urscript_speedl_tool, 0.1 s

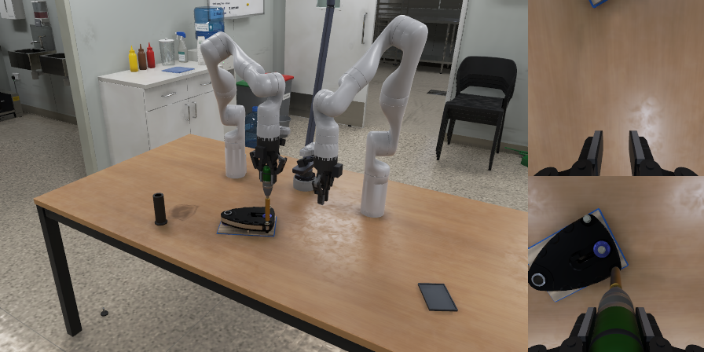R 14 616 1349, 0 100 -1, 84 0 -54, 35. L 194 653 1277, 0 100 0, 54 0 84, 24. Camera 844, 0 42 91, 100 0 0

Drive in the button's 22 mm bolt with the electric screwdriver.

speedl(in_tool([0.067, -0.067, -0.047, 0.00, 0.00, 0.00]), a=5) # right
rq_move(255) # right
speedl(in_tool([0.000, 0.000, 0.000, 0.00, 0.00, 0.00]), a=5) # left
rq_move(184) # left
